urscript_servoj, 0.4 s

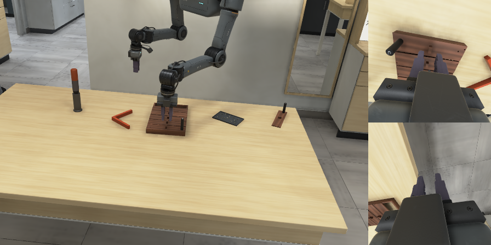R joints -17 3 -8 117 4 -100 50, 330 -210 132, 0 0 -100, -71 -71 0, 25. L joints 13 2 4 79 23 -91 20, 499 318 84, 1 1 -100, 73 -69 0, 26. Torso joints 556. Base. Camera 1443 1508 893, -58 -66 -48, -77 64 6
servoj([-0.2918, 0.0556, -0.1431, 2.0496, 0.0627, -1.7504, 0.8747]) # right
rq_move(188) # right
servoj([0.2223, 0.0339, 0.0642, 1.3703, 0.4022, -1.5890, 0.3458]) # left
rq_move(185) # left
set_torso([0.556])
set_base([0.000, 0.000, 0.0000])

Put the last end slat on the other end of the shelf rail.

servoj([0.2182, 0.0737, 0.0166, 1.4838, 0.4217, -1.7128, 0.3674]) # left
set_base([0.000, 0.000, 0.0003])
